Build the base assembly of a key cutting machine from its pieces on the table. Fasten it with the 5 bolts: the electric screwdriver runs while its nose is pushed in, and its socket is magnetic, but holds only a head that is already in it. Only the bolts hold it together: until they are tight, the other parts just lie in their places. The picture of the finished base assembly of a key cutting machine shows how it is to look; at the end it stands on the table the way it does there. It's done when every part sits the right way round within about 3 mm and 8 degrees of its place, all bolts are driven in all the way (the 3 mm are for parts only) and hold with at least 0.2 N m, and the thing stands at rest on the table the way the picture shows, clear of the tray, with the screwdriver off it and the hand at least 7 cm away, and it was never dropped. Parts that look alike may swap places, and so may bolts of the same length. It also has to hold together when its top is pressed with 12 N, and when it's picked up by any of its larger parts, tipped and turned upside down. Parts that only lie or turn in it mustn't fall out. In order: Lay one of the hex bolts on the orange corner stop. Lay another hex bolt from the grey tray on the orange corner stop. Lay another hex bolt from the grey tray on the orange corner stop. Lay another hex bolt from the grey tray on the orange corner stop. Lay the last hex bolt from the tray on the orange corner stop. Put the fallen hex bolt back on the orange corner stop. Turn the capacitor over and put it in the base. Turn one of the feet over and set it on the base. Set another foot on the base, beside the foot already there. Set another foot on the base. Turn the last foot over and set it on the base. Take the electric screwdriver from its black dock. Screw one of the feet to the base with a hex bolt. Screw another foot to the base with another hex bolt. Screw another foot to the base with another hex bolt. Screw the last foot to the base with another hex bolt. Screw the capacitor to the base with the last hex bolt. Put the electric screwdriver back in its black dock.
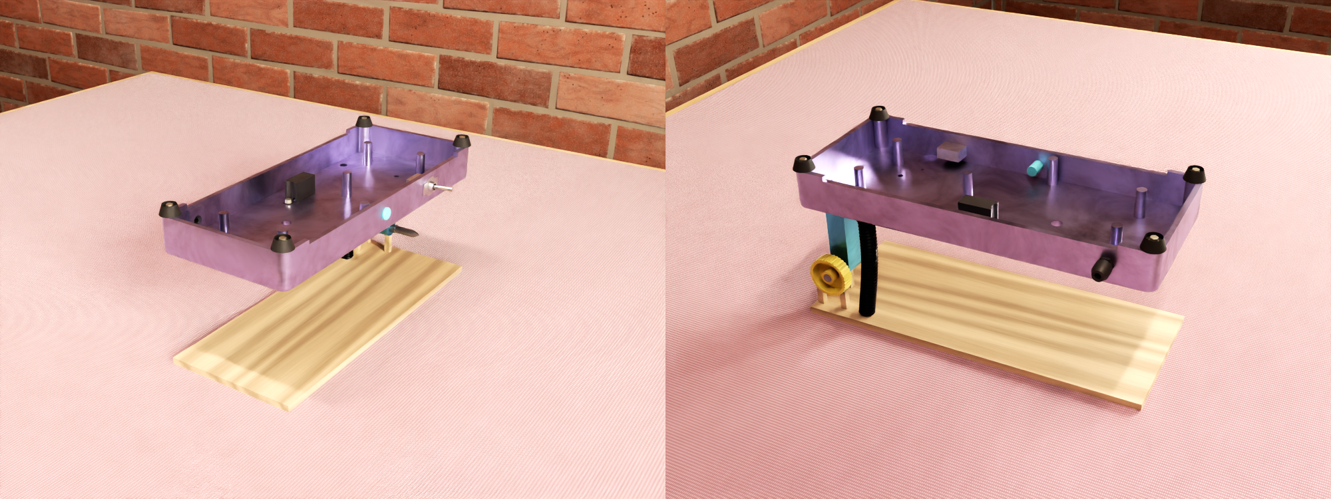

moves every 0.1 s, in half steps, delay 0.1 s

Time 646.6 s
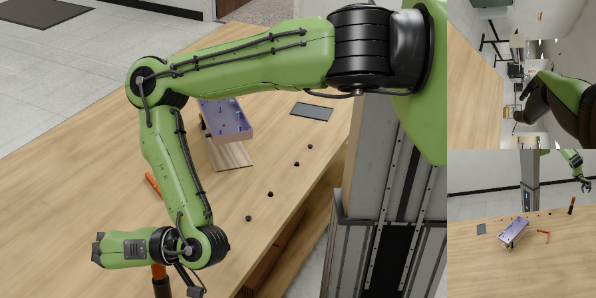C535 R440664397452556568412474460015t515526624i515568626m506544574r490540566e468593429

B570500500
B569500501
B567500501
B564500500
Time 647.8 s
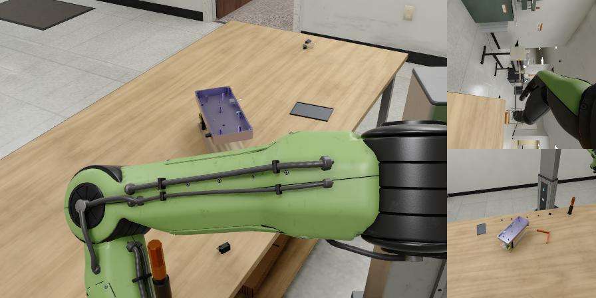C535 R435664324452556568412474460015t515526624i515568626m506544574r490540566e462593354

hold
R502500507 B500500494
R500502517501502503500 B499500485
R500506530501506503500 B500500474
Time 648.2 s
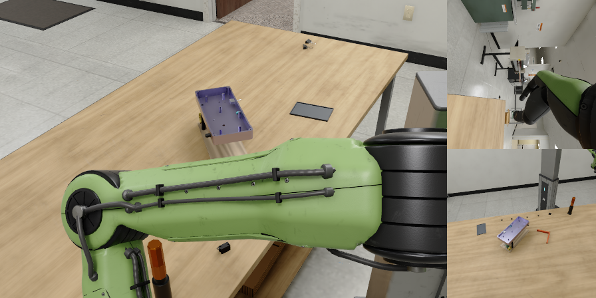C535 R435664325453556568412474461015t515526624i515568626m506544574r490540566e462593352

R501510537502506505500 B500500465
R502510539502506505500 B500500456
R503508537501506503500 B500500448
R505506538499508502500 B500500441
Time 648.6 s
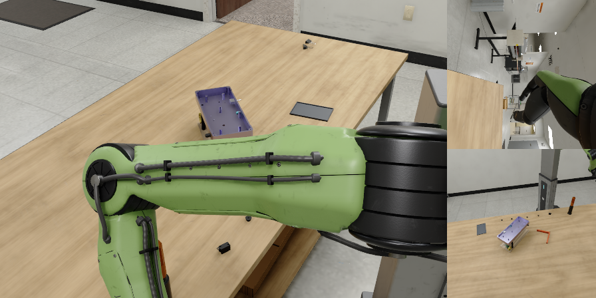C535 R435666350463553576407471475015t515526624i515568626m506544574r490540566e465594366

R508506535499506502500 B500500435
R510506531501504503500 B500500430
R509504527502504501500 B500500425
R508504520502504501500 B500500422
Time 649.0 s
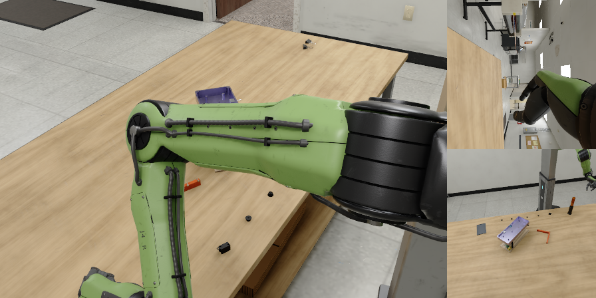C535 R443668387482552583405470498015t515526624i515568626m506544574r490540566e474593391

R507502515 B500500421
R508502512501502503500 B500500420
B500500421
B500500423
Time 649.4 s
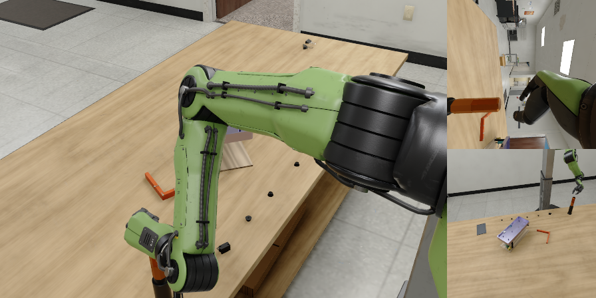C535 R461668422504552585408470523015t515526624i515568626m506544574r490540566e491592417

R498500495 B500500426
R493498489500498500500 B500500431
R488496485 B500500437
R482494485499496497500 B500500444
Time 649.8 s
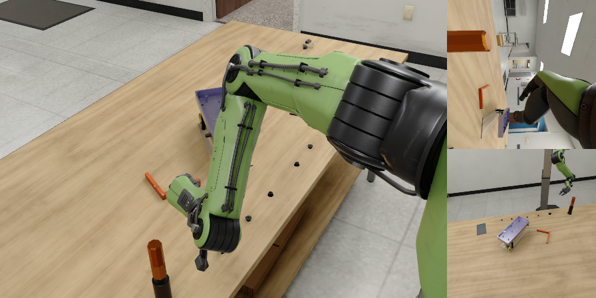C535 R480668446522552582415470542015t515526624i515568626m506544574r490540566e510593435

R477494483499494497500 B500500451
R473492479498494499500 B500500459
R472492477498496499500 B500500468
R470492476496494499500 B500500479
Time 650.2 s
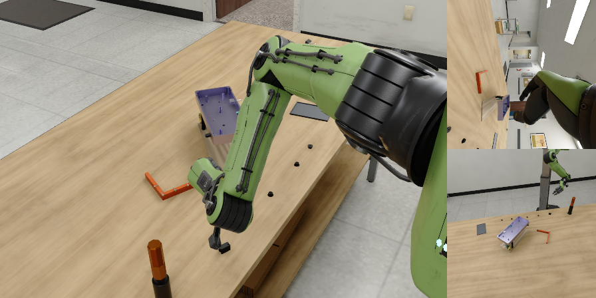C535 R491667456531553579419471551015t515526624i515568626m506544574r490540566e523593445

R467490475496492499500 B500500489
R464488476496492499500
R469490480496494499500
R480494486498496499500
